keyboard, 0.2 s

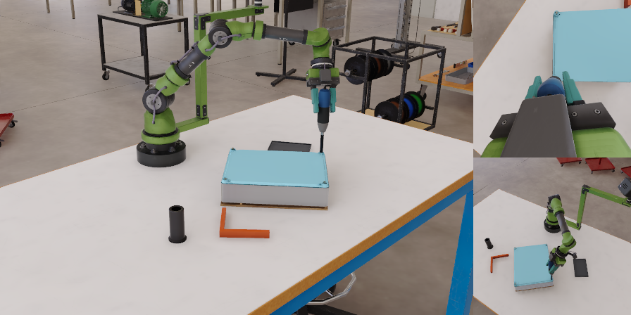R 272 572 1742, 5 89 -46, -100 1 -9, 41. Camera 803, 0 39 92, 100 0 0

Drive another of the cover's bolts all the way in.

> d1 f2 x40
